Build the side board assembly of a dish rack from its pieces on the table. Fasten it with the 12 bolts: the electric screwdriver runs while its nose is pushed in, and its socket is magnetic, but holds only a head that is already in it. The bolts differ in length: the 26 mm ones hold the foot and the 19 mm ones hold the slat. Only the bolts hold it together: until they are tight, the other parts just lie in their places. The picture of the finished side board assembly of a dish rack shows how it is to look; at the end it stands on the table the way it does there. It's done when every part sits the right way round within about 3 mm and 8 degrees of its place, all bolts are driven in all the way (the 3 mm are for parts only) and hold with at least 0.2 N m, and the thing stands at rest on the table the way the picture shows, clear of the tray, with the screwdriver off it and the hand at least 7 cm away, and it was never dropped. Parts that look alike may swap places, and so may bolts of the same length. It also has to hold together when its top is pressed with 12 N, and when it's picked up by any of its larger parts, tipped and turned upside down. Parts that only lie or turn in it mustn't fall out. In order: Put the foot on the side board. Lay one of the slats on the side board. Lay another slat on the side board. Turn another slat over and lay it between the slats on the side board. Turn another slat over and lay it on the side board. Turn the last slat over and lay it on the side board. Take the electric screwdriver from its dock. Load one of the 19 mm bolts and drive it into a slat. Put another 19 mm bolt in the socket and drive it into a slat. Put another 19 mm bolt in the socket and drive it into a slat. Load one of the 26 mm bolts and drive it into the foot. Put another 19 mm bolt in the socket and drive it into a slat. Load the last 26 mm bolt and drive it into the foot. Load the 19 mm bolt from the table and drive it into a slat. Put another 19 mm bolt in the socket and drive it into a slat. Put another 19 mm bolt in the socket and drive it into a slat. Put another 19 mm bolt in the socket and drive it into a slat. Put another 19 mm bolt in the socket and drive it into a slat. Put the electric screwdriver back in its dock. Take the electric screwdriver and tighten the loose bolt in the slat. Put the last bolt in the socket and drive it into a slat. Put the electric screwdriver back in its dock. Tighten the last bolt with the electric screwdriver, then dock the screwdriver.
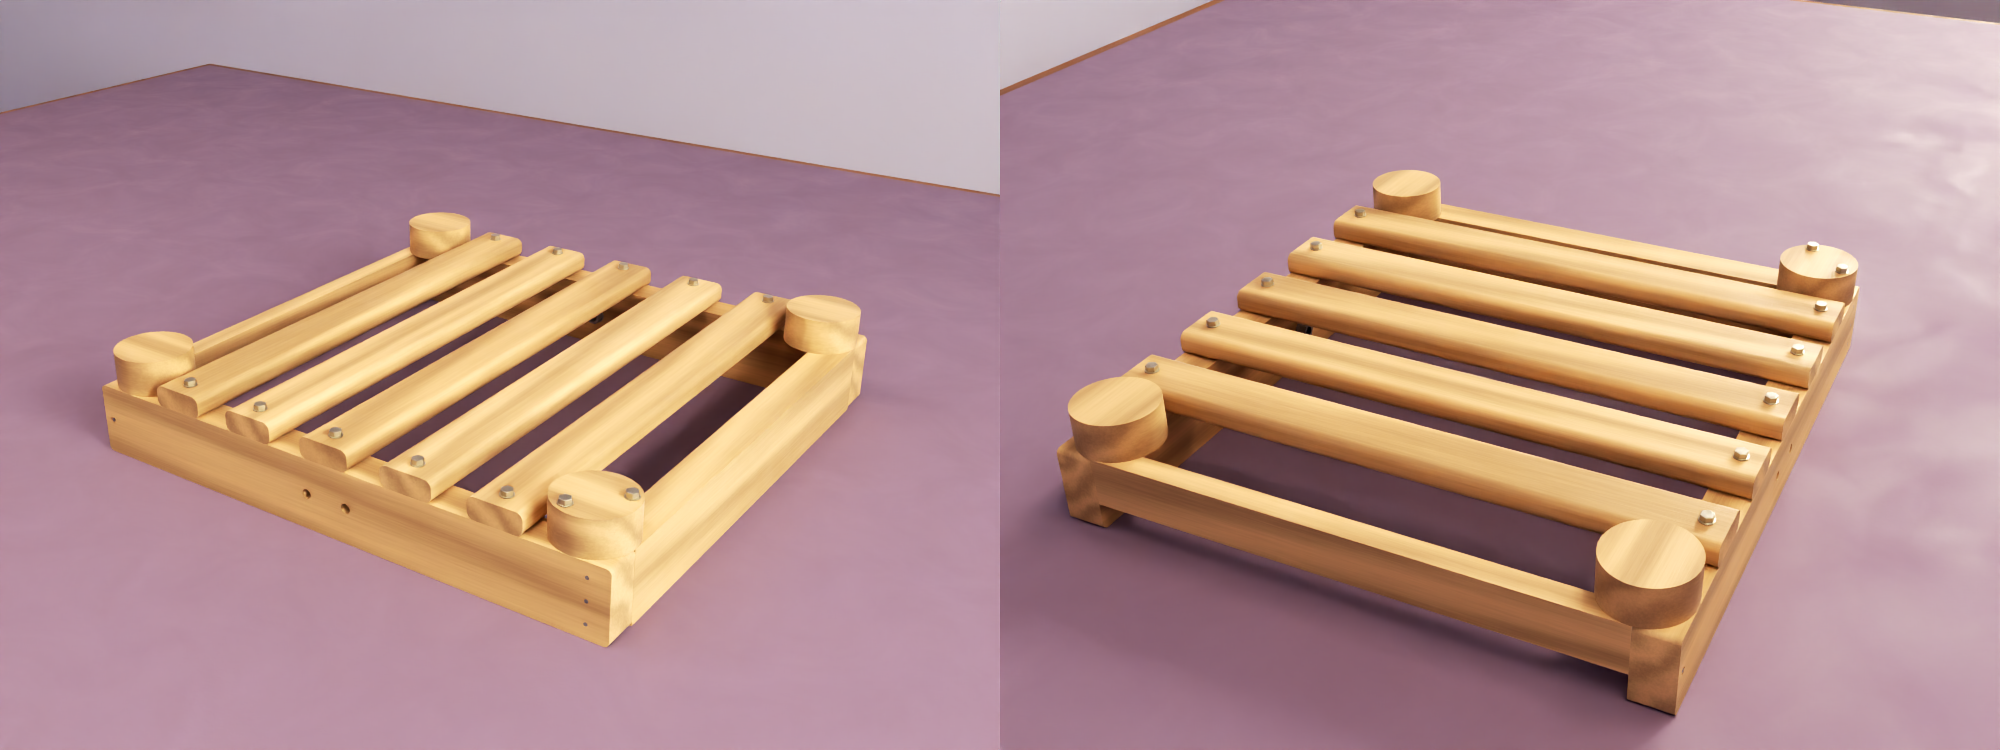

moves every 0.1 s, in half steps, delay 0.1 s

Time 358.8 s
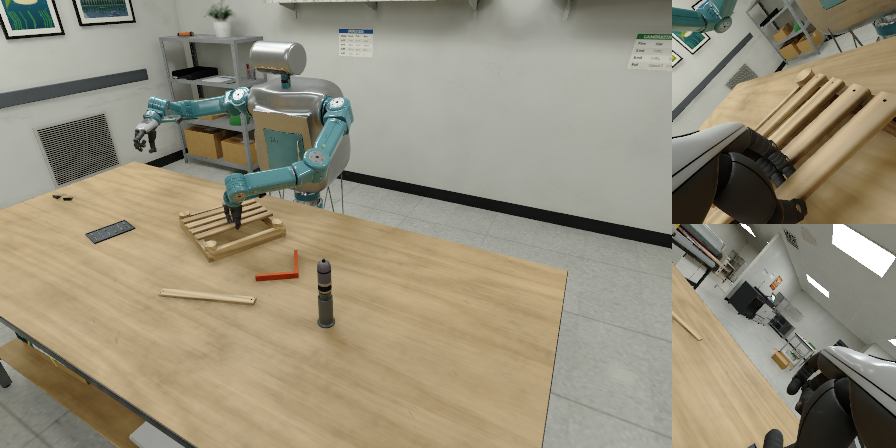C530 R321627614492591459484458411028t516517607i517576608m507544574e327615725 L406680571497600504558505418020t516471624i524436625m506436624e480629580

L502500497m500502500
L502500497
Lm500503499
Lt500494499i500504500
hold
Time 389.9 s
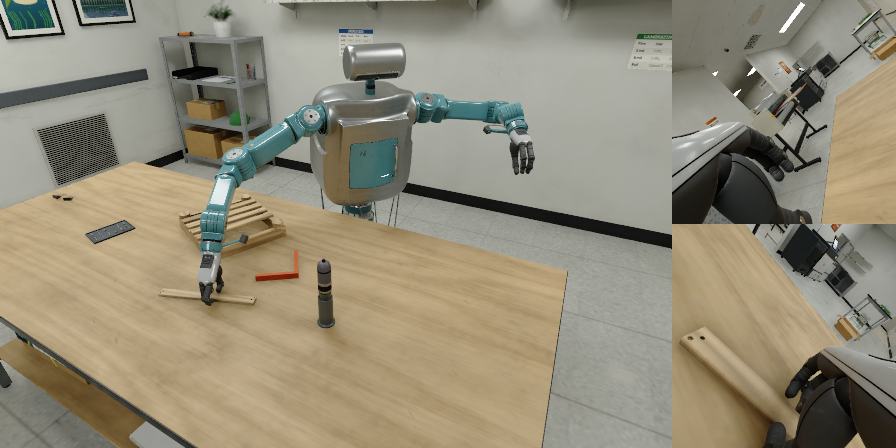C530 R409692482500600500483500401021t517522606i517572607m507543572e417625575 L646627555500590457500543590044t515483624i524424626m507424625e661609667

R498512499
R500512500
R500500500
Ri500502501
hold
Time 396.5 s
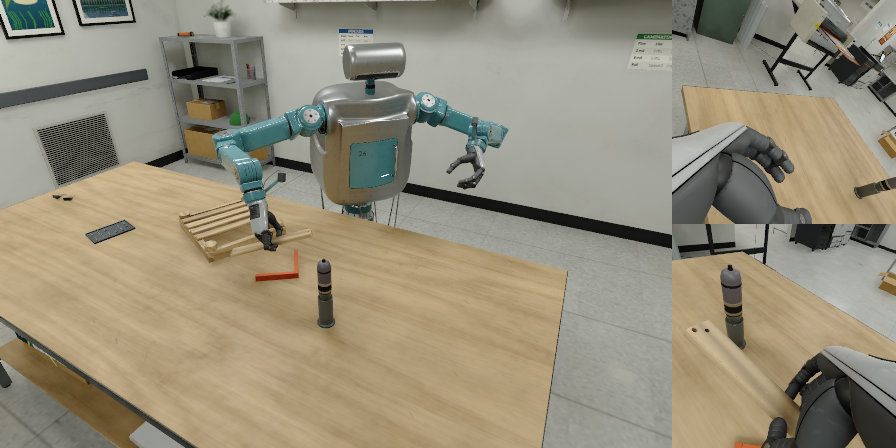C530 R459656500546587517482528406013t517528606i517567607m507545563e409611582 L592631551413527459451451573040t515481624i524425625m507425625e657627650

R592470534512504474500 L441520492518500543500
R594472535512504474500 L441516488514500530500
R595476534512504474500e513514484 L446512484510502521500
R594478535512502474500 L454506482505502510500
R594476535512502474500 L462502485
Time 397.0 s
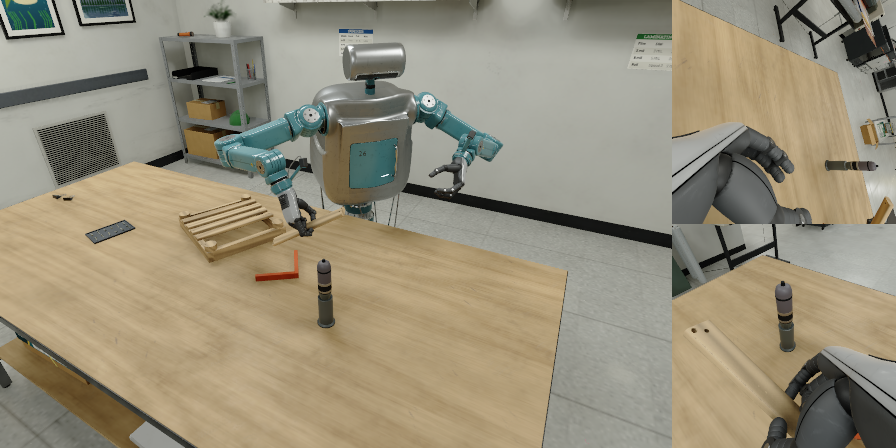C530 R484649510565572524486542410013t517528606i517567607m507545563e411614579 L576634548407505462470430565040t515481624i524425625m507425625e650638643

R594478535514502475500 L473502490
R594478535514502475500 L484502492
R593478537514502475500
R593480537512502474500 L498500499
R594482535512502474500
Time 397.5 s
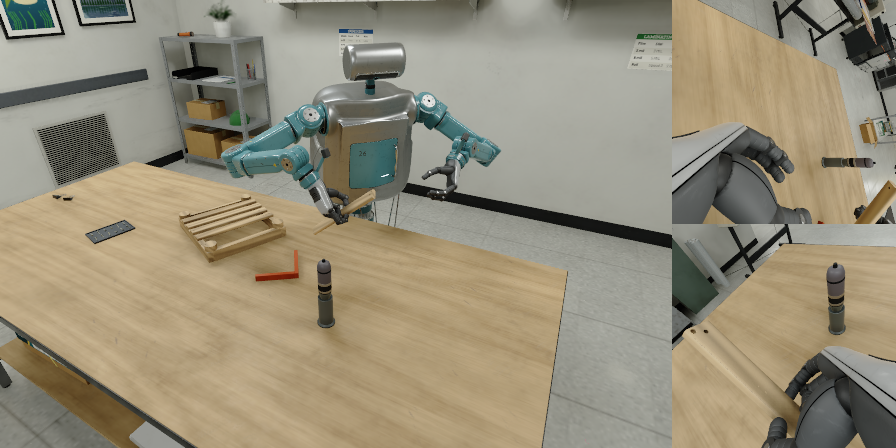C530 R510642520580553530495554416013t517528606i517567607m507545563e417621573 L571634546407504462470430565040t515481624i524425625m507425625e646641637

R595482534514502475500e540532471
R597480535514502475500 Le504496501
R595480534514502475500
R595482534514502475500
R596484532514502475500
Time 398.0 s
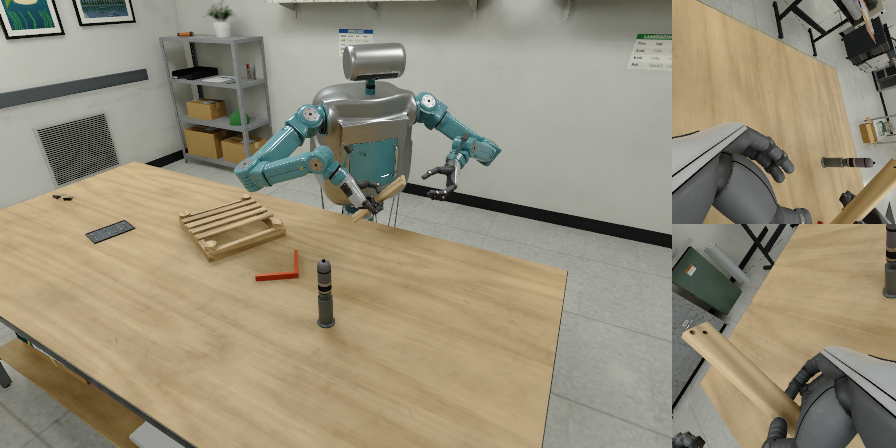C530 R536636529590529533507564424013t517528606i517566607m507545563e429630566 L571634546407504462470430565040t515481624i524425625m507425625e647640637

R597482535514500475500
R595482538514500475500
R583484533511502479500
R568488528509502482500
R549492520506500487500
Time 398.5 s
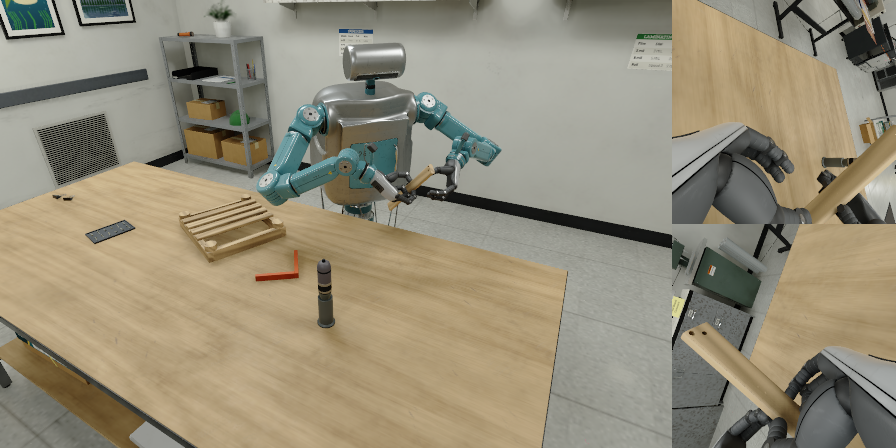C530 R560631538594506535521570431013t517528606i517566607m507545563e446641561 L571634546407505462470430565040t515481624i524425625m507425625e647640637

R532496514505500492500
hold
R503500502
hold
hold
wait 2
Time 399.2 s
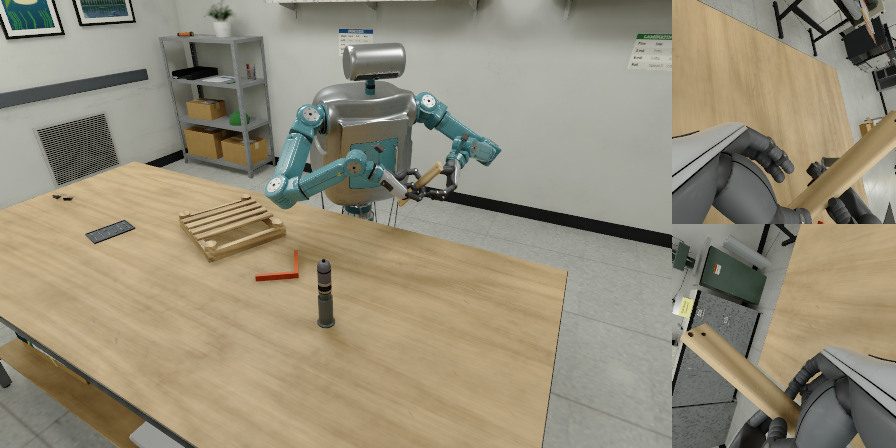C530 R566630540594500535525570433013t517528606i517566607m507545563e453645561 L571634546407504462470430565040t515481624i524425625m507425625e647640637

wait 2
B498497498
B491491492
B482482485
B474473478
B467466472
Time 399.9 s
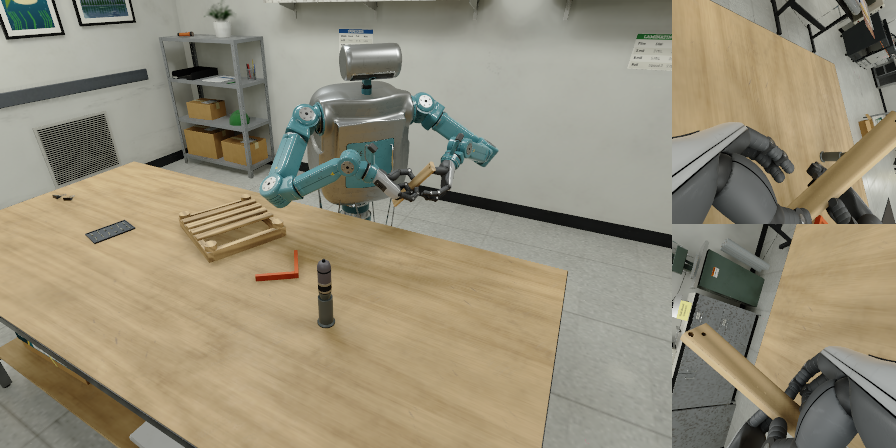C530 R558630541595500532523571433013t517528606i517566607m507545563e445645565 L564635547407504465472430565040t515481624i524425625m507425625e641640636

B462461467
B458458464
B456457463
R500500500 B457457464
B460459466
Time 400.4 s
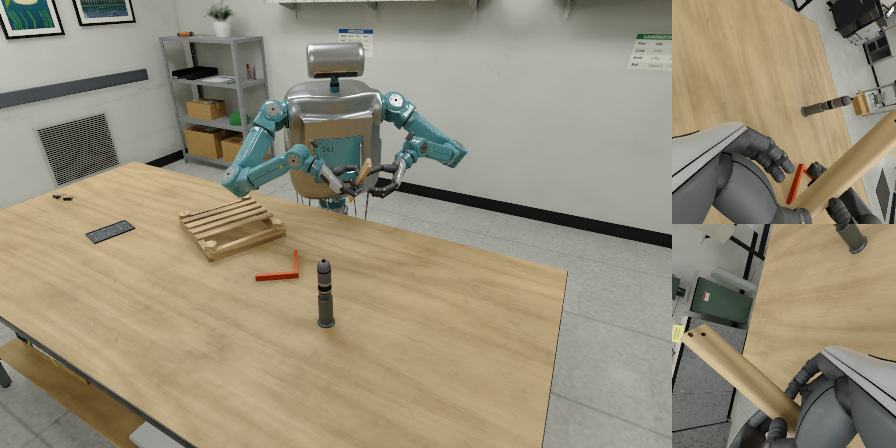C530 R515630551598500520514570430013t517528606i517566607m507545563e406645589 L521634556403504477480430569040t515481624i524425625m507425625e609640635

B464464469
B469469473
B476476479
B485484486
B493493494
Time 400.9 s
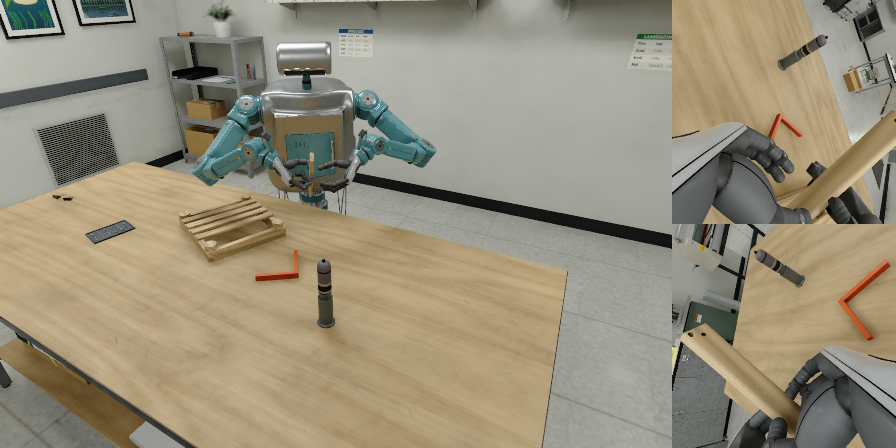C530 R478630565600500509506570429013t517528606i517566607m507545563e374645615 L485634570401505488488430570040t515481624i524425625m507425625e582640637

B497495496
B494488492
B487476484
L493498503500500500500 B480465477
L495498504 B475456471
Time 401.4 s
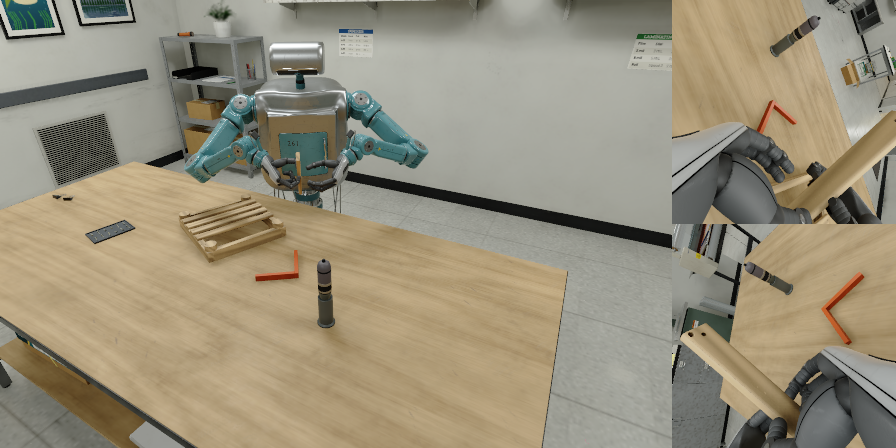C530 R467630568600500505503571429013t517528606i517566607m507545563e364645622 L474635572400504492491430571040t515481624i524425625m507425625e572640637

B472451467
B470448465
B469447464
B470448465
B472451467
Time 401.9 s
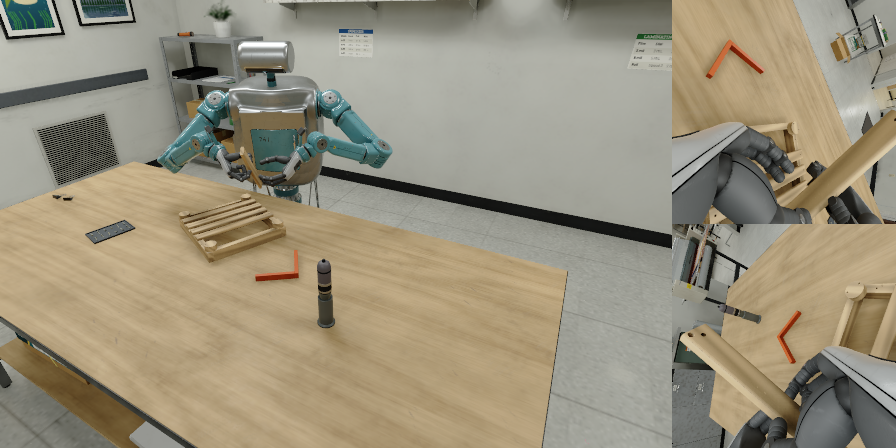C530 R422630584600500492495570429013t517528606i517566607m507545563e328645650 L429634587400504504500430571040t515481624i524425625m507425625e536640639

L501500498 B476457471
Ri501492496 B480464476
B485473482
B491484489
hold
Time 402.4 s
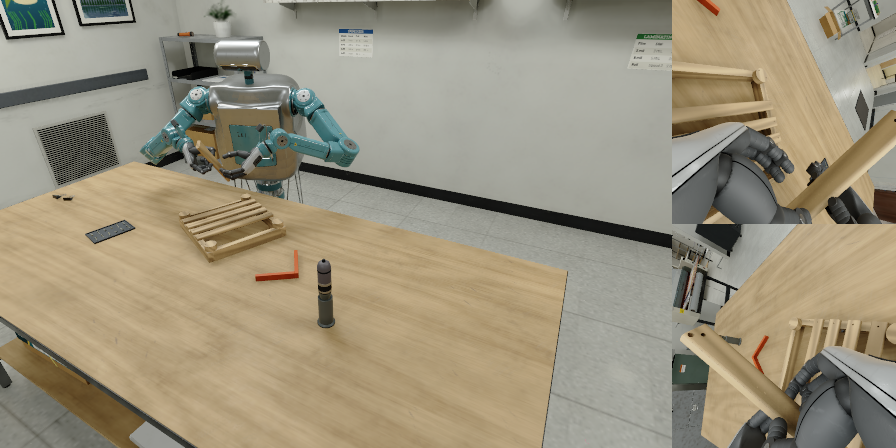C530 R387630601598500482487570430013t517528606i517566607m507545563e301645676 L395634604401504515507430571040t515481624i524425625m507425625e506640643

hold
hold
hold
hold
hold
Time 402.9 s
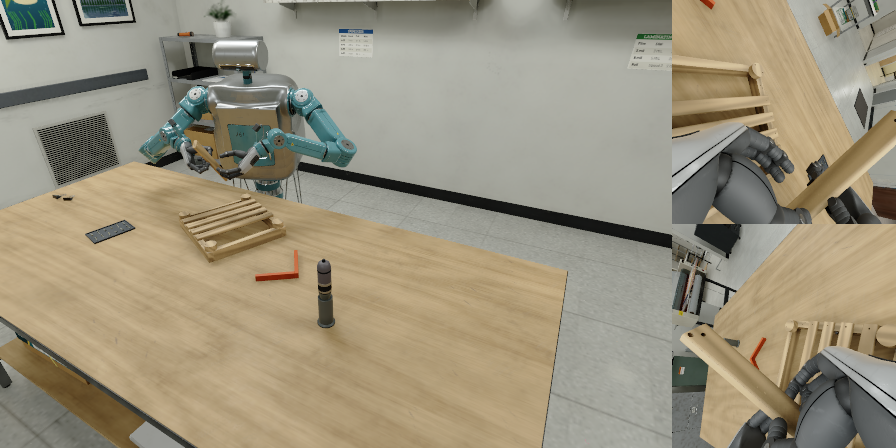C530 R386630602598500481487570430013t517528606i517566607m507545563e299645678 L393634604401504515508430571040t515481624i524425625m507425625e505640643

hold
hold
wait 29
L496500502
L489500502499498502500
L482500505
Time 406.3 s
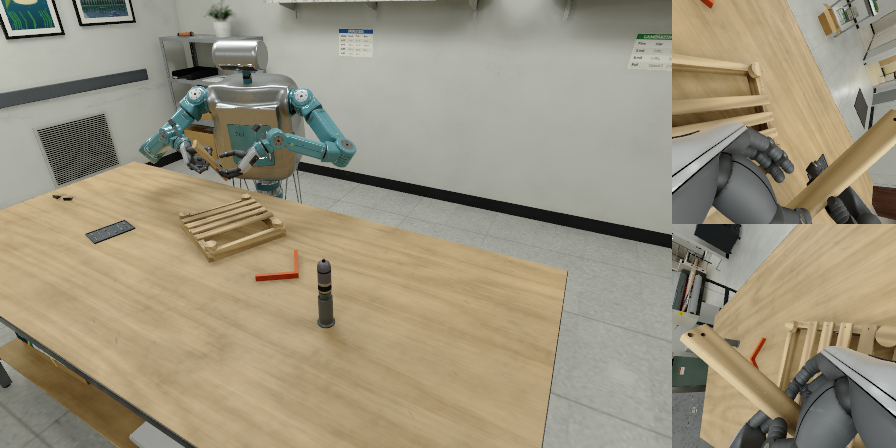C530 R386630602598500481487570430013t517528606i517566607m507545563e299645678 L393634605401504515508430571040t515481624i524425625m507425625e505640643

L476502508498498503500
L476502508
L477500506499498502500
L482500502
L487500501
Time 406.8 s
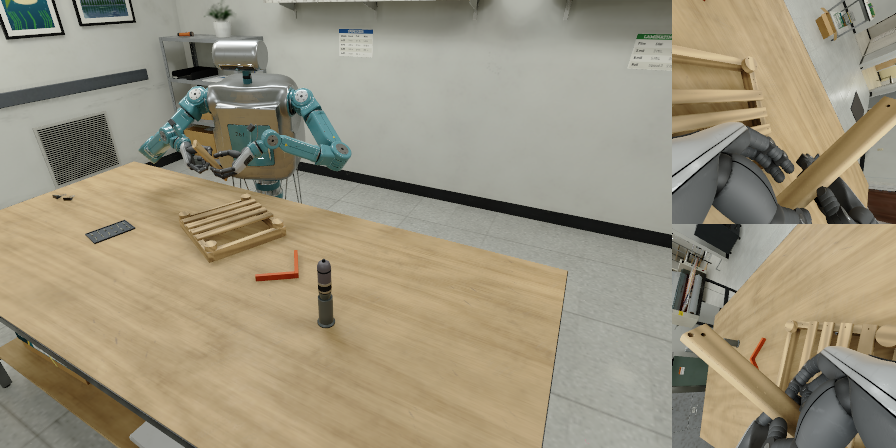C530 R386630602598500481487570430013t517528606i517566607m507545563e299645678 L387634606401502513508431572040t515481624i524425625m507425625e500644642

L493500500
hold
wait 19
L497500501t500497500i500503500m500503500
Lt500492500i500508500m500509500
Lt500495500i500506500m500506500
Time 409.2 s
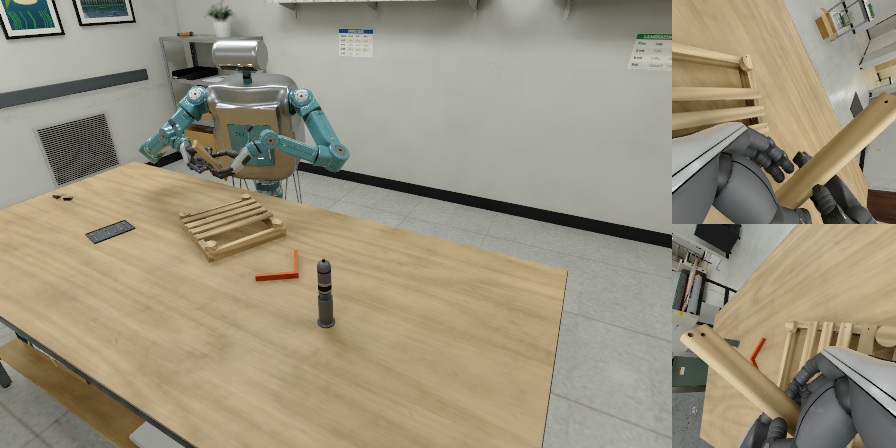C530 R386630602598500481487570430013t517528606i517566607m507545563e299645678 L385634606401502513508431572039t515480624i524426625m507426625e497645642

Lt500496499i500502499m500502499
Lt501493499i500502500m500502499
Li500502500
hold
Lt500493498i500503499m500504499
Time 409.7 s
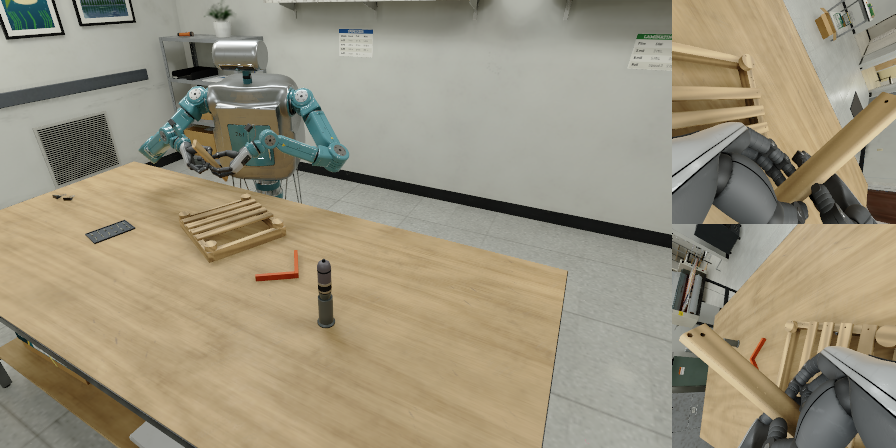C530 R385630602598500481487570430013t517528606i517566607m507545563e299645678 L385634606401502513508431572026t515473624i524432625m507432625e497645642

hold
hold
Lt501493499
hold
hold
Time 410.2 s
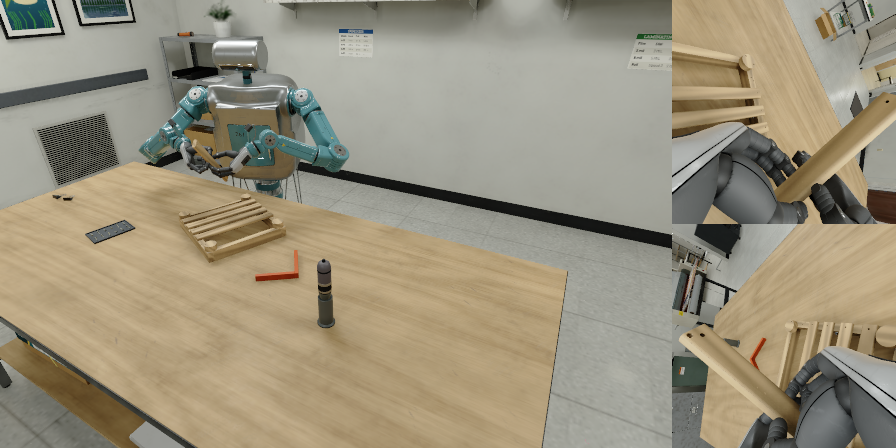C530 R386630602598500481487570430013t516528606i517566607m507545563e299645678 L385634606401502513508431572025t515474624i524433625m507433625e497645642

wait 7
Rt501506498
hold
hold
hold
hold
Lt501492498
hold
hold
hold
hold
hold
Rt501504499i501495498
Rt500501500i500499500
Rt500499500i500501500
Rt500498500i500501500
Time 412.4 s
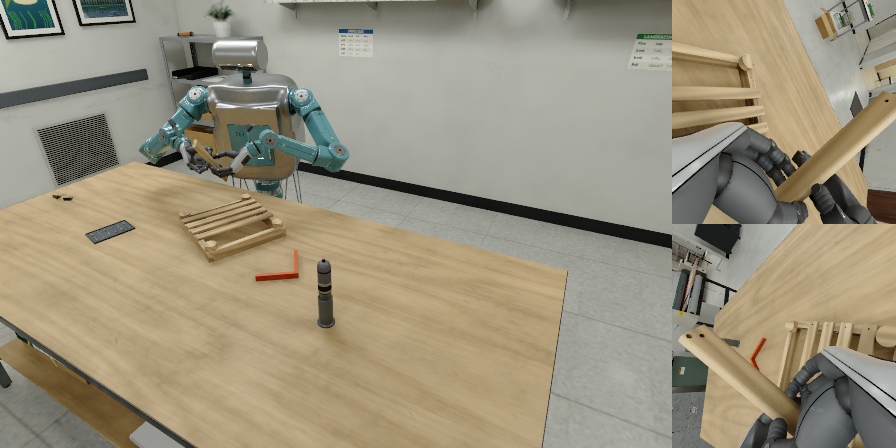C530 R386630602598500481487570430013t517528606i517567607m507545563e299645678 L385634606401502513508431572025t515473624i524433625m507433625e497645642

Rt500497500i500502499
Rt500497500i500502499
Rt499495500i499504500m500499504
Rt500496500i499504501m500498507
Ri499502501m500498507 L500500500
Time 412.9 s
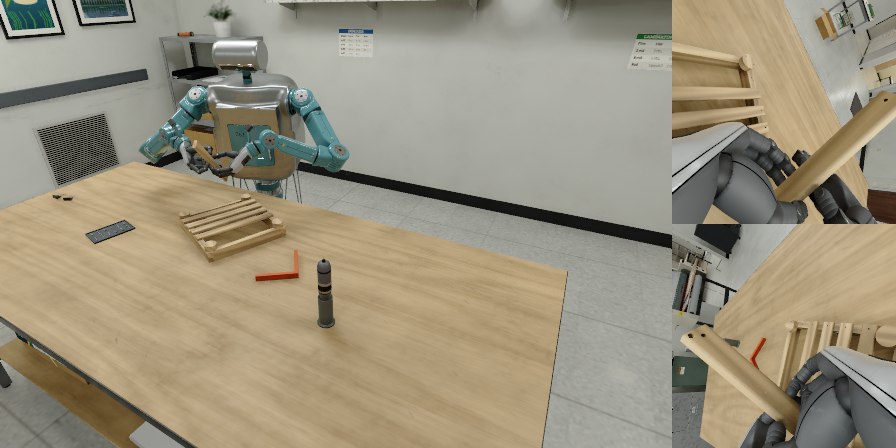C530 R386630602598500481487570430019t516523606i517571607m507545564e299645678 L385634606401502513508431572025t515473624i524433625m507433625e497645642

Rm500500506 Lt501493499
Rt500496500i500503500m500501504
Rm500501503
hold
hold
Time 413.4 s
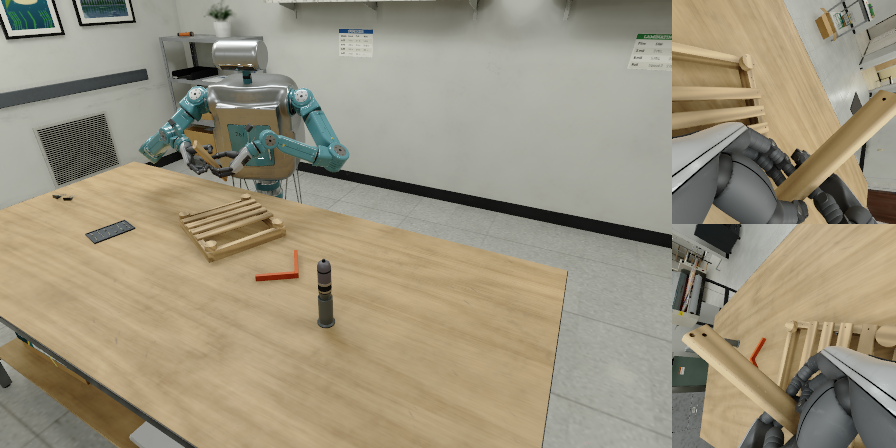C530 R386630602598500481487570430026t516518606i516575608m507544573e299645678 L385635606401502513508431572025t516473624i524433625m507433625e497645642

R497500501
R489498502
R476498504
R462500506 L503500499
R450500508498500503500 L508500498i499503500
R437498509495500508500 L514500497501500498500
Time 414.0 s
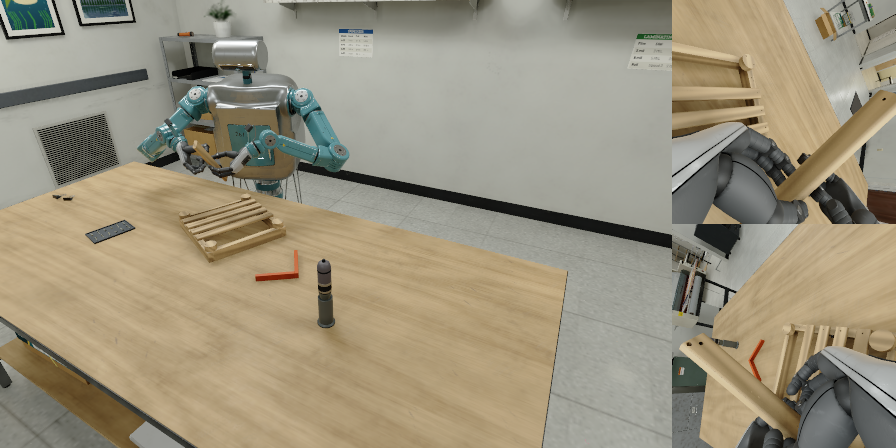C530 R381629603598500481487570430028t516517606i516576608m507544574e296644681 L385635606401502513508431572025t516473624i524433625m507433625e498645642

R431492507489502517500 L520502492500500493500
R430486504481502528500 L528502483497500483500
R431482503475500538500 L532506469496500473500
R432480501470500545500 L531510456494500462500
R435482501468500549500 L528514449494500455500
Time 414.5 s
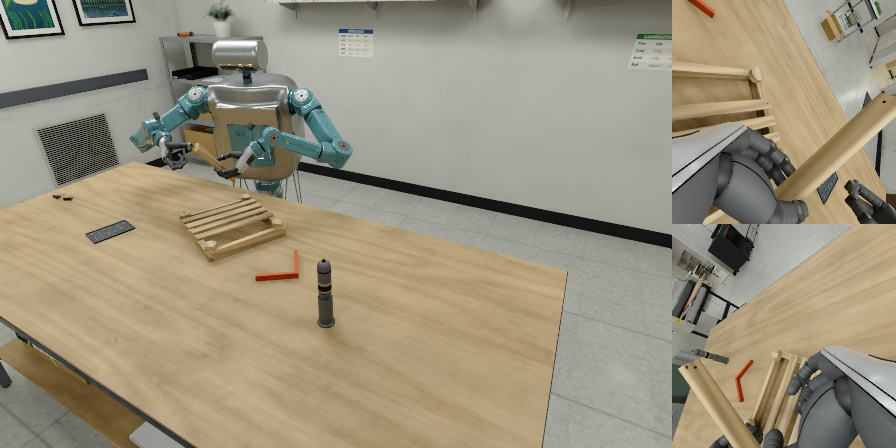C530 R363628604596517479473556422028t516517606i516576608m507544574e286636689 L391636602402514513500432573025t516473624i523432625m507433625e501640640

R437482502469498551500 L527518448491500451500
R435484501469496551500 L527520448491500448500
R435486501470492552500 L527522448491498448500e468450462
R435490501473490552500 L524526449492498450500t500493498
R436492499473490552500 L523528450492500450500
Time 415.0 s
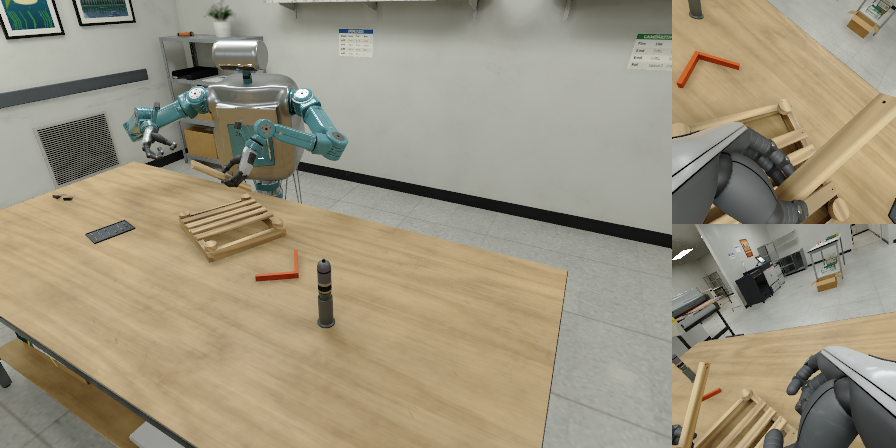C530 R345624604580552472458515410028t516517606i516576608m507544574e279626696 L399643588417555510472444578025t516473624i523432625m507433625e495627631

R436494499475488553500 L522532452491500448500
R436496499477486554500 L519532453491498448500
R436500499479484553500 L516532453491498448500
R436502499481482555500 L517534452491500448500
R437504497482480553500 L517536452491500448500
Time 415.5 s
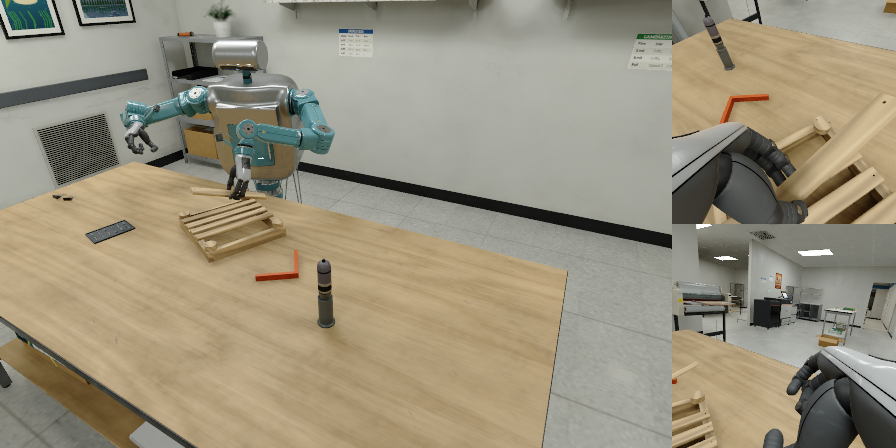C530 R327624604551578465472476407028t516517606i516576608m507544574e275618703 L406652575451587504450468581025t516473624i523432625m507433625e482619623

R437504497484480554500 L518538454492500450500
R441504499487482553500 L515540459493500452500e436484492
R450504500490484548500 L514542464491500458500
R460506500492486538500 L511544472492500468500
R473506501495490526500 L507544483496500481500
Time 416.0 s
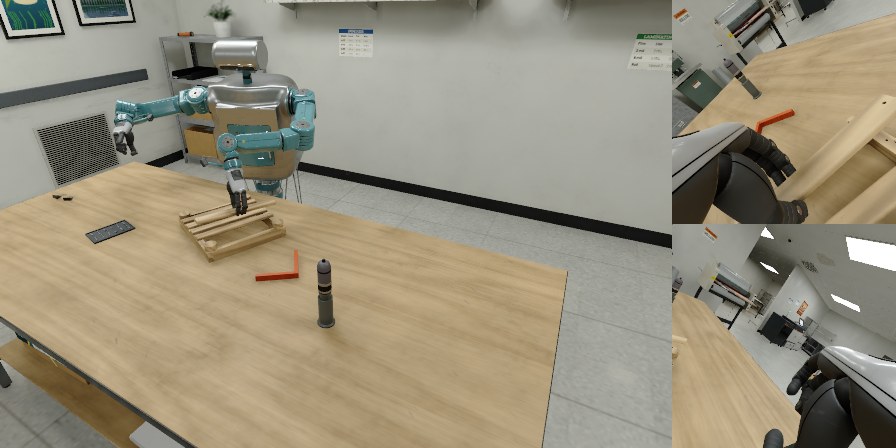C530 R310626603517590459504458409028t516517606i516576608m507544574e273613709 L413663563493600498443498582025t516473624i523432625m507433625e466615621

R483504501499494516500 L502538489498500489500
R493500500500498507500 L501528496
L500518500
L500508500
hold
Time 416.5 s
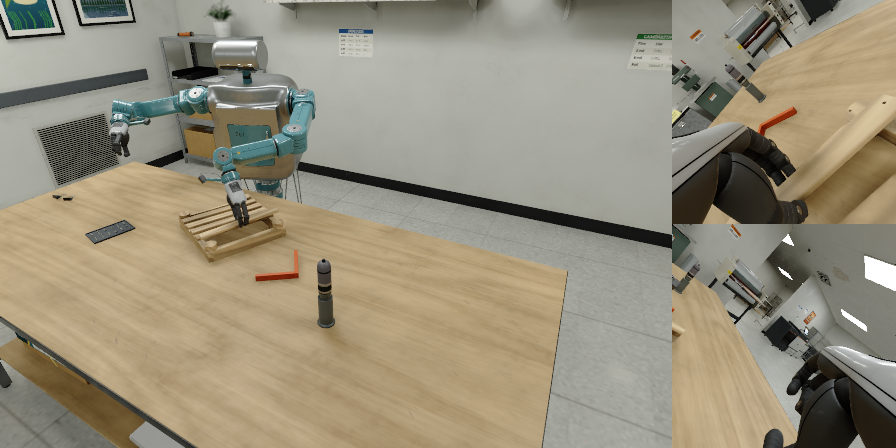C530 R305627603506591458515458411028t516517606i516576608m507544574e273612710 L414672560504600496443506582025t516473624i523432625m507433625e460618621

hold
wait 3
Lt500493499
hold
Li500503499
hold
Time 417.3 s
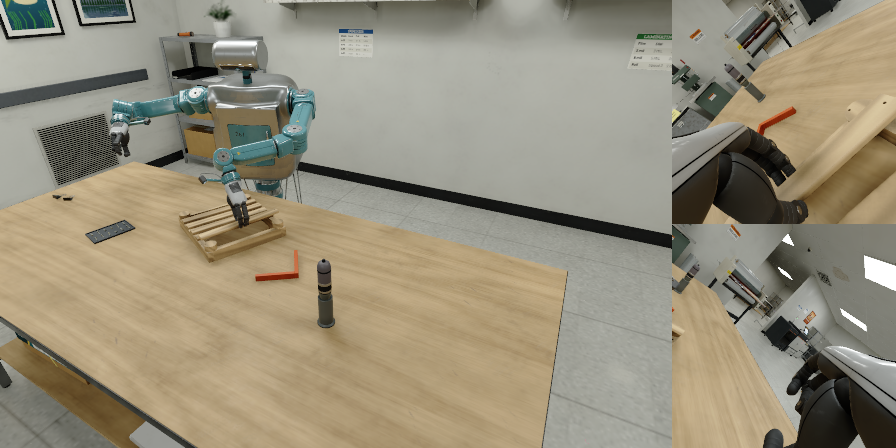C530 R305627603507591458515458411028t516517606i516576608m507544574e273612710 L414672560503600496443506582025t516473624i523432625m507433625e460619621

hold
hold
hold
hold
hold
Lt499493498
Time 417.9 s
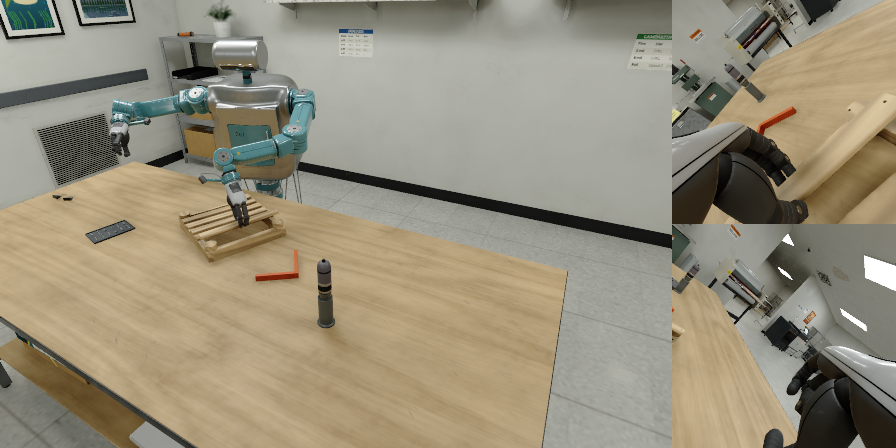C530 R305627603507591458515458411028t516517606i516576608m507544574e273612710 L414672560503600496443506582025t515473624i524433625m507433625e461619621

hold
Lt500493498
hold
hold
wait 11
L499504502
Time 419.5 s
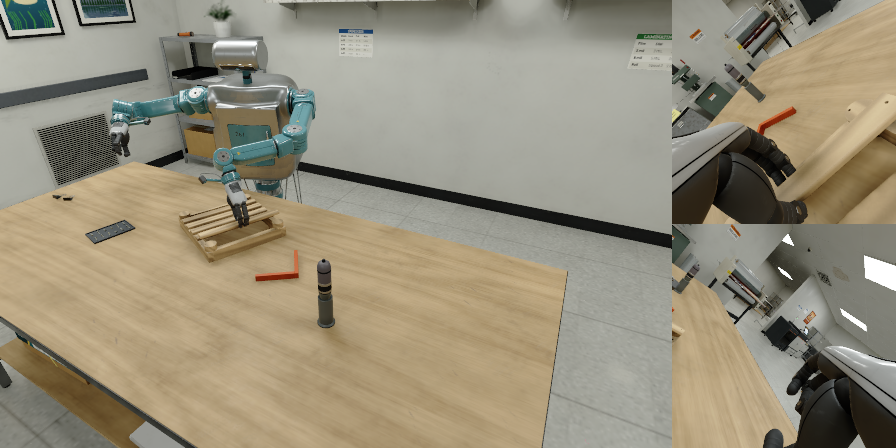C530 R305627603507591458515458411028t516517606i516576608m507544574e273612710 L414672560503600496443506582025t515473624i524433625m507433625e460619621

L498510503t501493498
L498516503
L499520502
L500524500t501493499
L500524500
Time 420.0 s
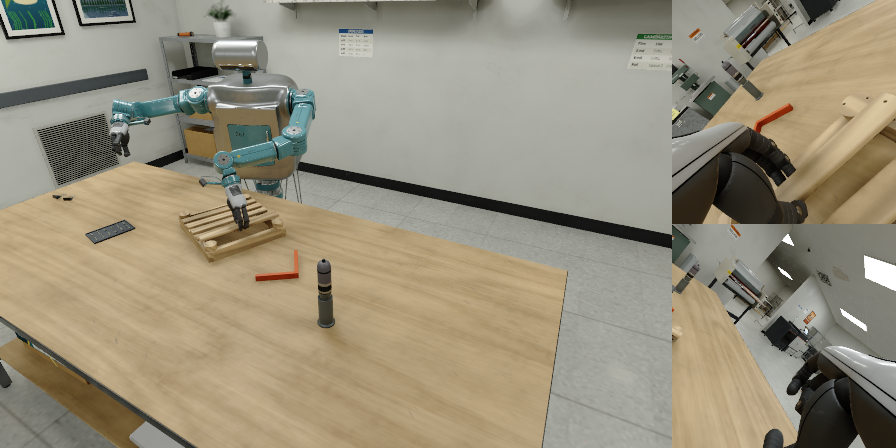C530 R305627603507591458515458411028t516517606i516576608m507544574e273612710 L413676561503600496443505582025t515473624i524433625m507433625e460620622

L500520500
L500512500
L500508500
L500506500
L500506500
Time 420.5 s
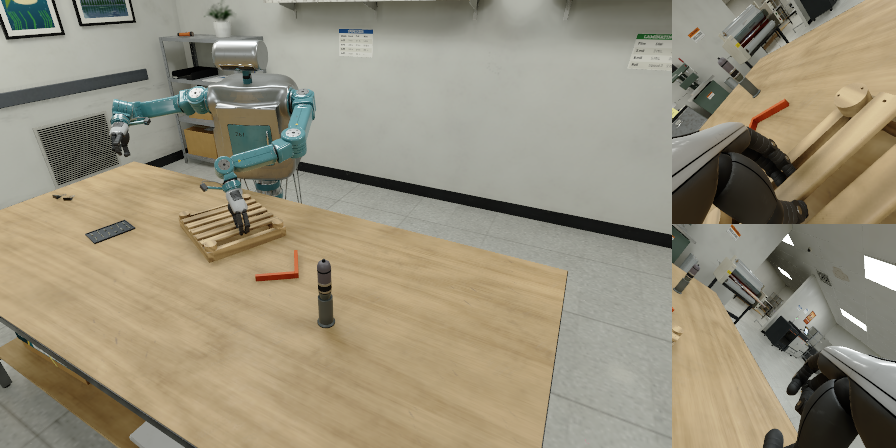C530 R305627603507591458515458411028t516517606i516576608m507544574e273612710 L413680561503600496443506582025t516473624i524433625m507433625e459622623

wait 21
Lt500493498
hold
Lt500495499i500502500m499503500
L500500500t500498500i500501500m500501500
Lt500501500i500499500m500499500
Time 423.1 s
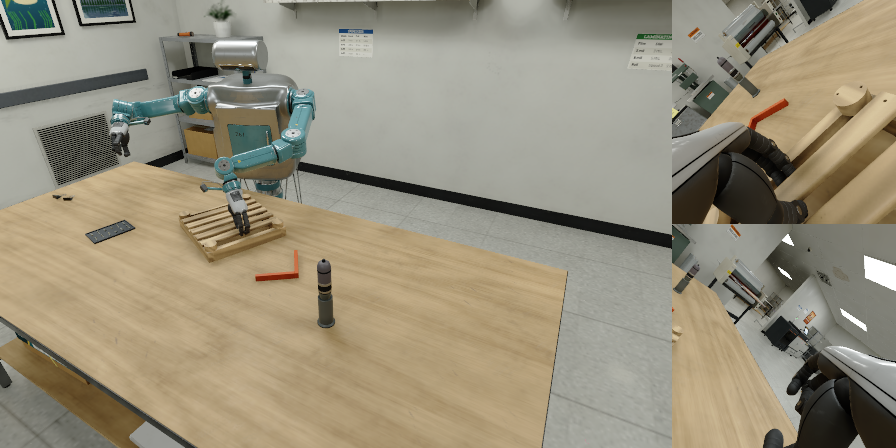C530 R305627603507591458515458411028t516517606i516576608m507544574e273612710 L414680561503600496443506582025t515473624i524432625m507433625e459623623

Lt500501500i500499500
Lt500502500i500498500m500499500
Lt500501500i500499500
L500498500
L500496500i500501500
L500494500
L500488500
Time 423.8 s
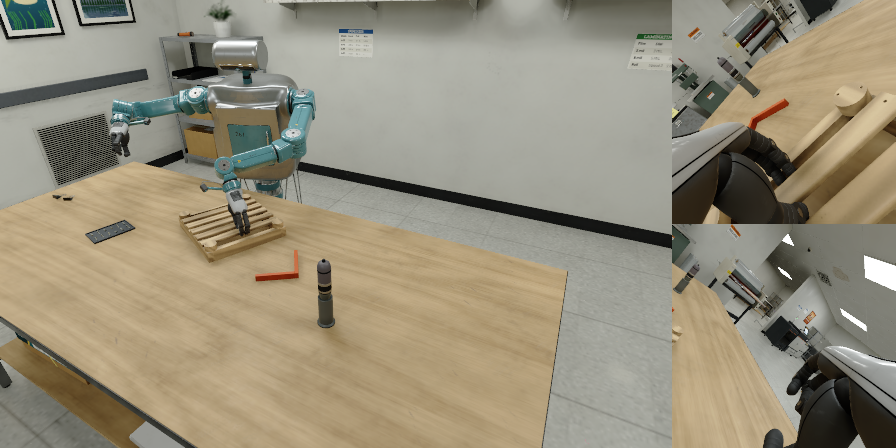C530 R305627603507591458515458411028t516517606i516576608m507544574e273612710 L413680561503600496443506582029t515475624i524431625m507431625e459623623

L500482500t500501500i500499500m500499500
L500476500t500502500e506482494
L502472497t500503500i500498500m500498500
L505468484t500507500i500494500m500493500
R500500500 L510466471i500494500m500494500
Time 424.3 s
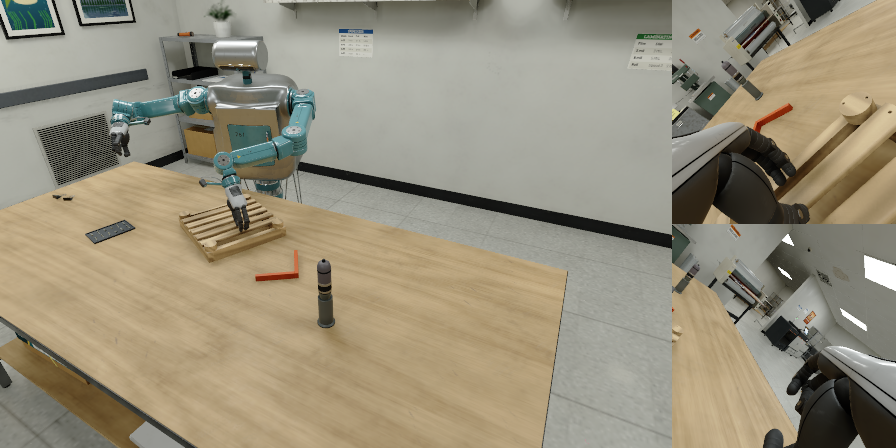C530 R305627603507591458515458411028t516517606i516576608m507544574e273613710 L414675561503600495443506582032t515477624i524430625m507430625e460620622

L514470457
L520478448
L517486456
L511492472
L504496486
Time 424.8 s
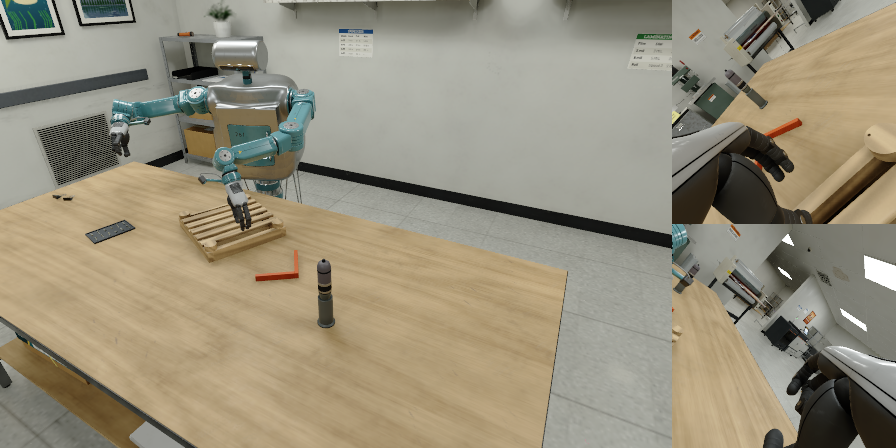C530 R305627603507591458515458411028t516517606i516576608m507544574e273613710 L417668550503600496443505582043t515482624i524424625m507424625e457615621

hold
hold
hold
hold
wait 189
L504498498t500504500i500496500m500496500
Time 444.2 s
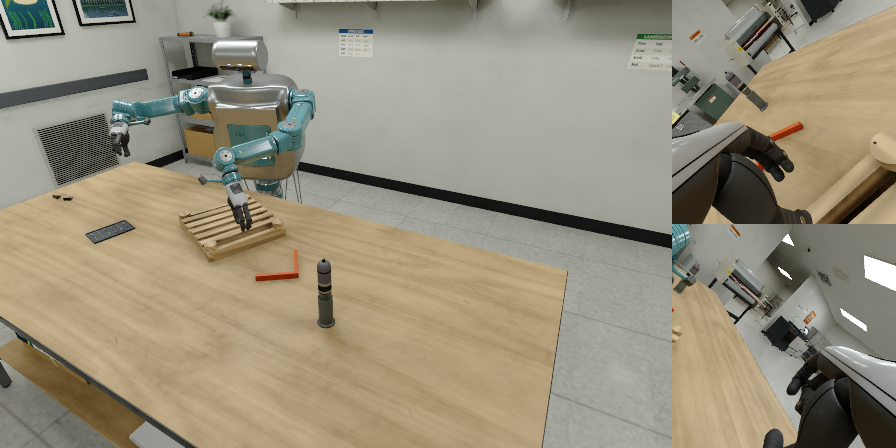C530 R305627603507591458515458411028t516517606i516576608m507544574e273613710 L418667548504600496443506582043t515482624i524424625m507424625e456615621

L513494499500502500500t500505500i500495500m500495500
L527484499502506501500t500503500i500497500m500497500
L547472497502508501500t500507500i500494500m500494500
L565462495502510501500t500503500i500497500m500497500e576478497
L583454494502512501500t500508500i500492500m500492500
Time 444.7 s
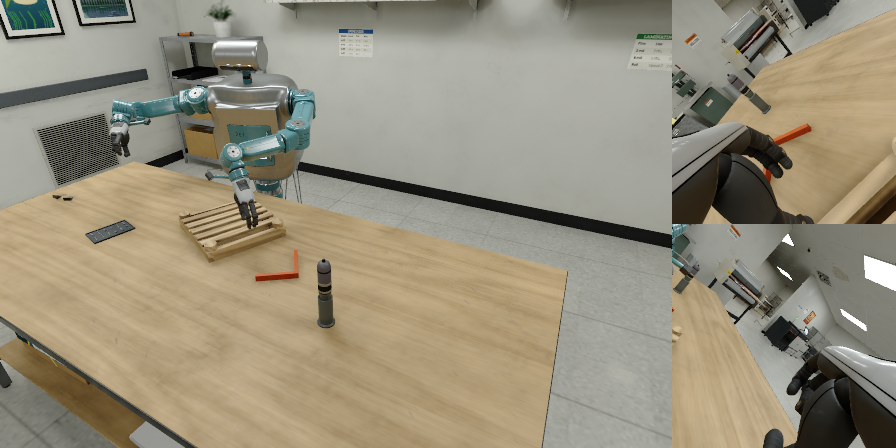C530 R305627603507591458515458411028t516517606i516576608m507544574e273613710 L425663548503600496447505584056t515489624i524417626m507417626e463614620

L591450495502512501500t500502500i500498500m500498500
L594450495502512501500t500507500i500493500m500493500
L593454496503514499500t500510500i500490500m500490500
L596454496503514499500e578474523
L599454495502512501500
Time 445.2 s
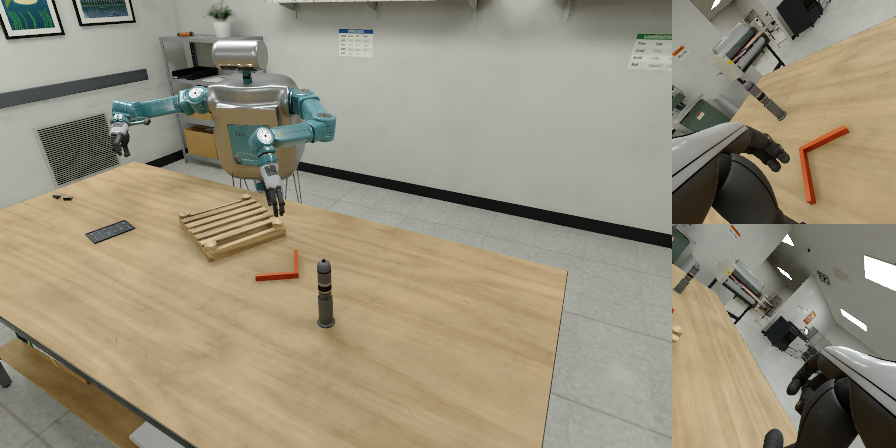C530 R305627603507591458515458411028t516517606i516576608m507544574e273612710 L450651547502600497457504590078t515499624i524406626m507406626e487608623

L600454496502512501500
L599458495502514501500
L600462494502514501500
L600464494502514501500
L600466494502514501500e542482527
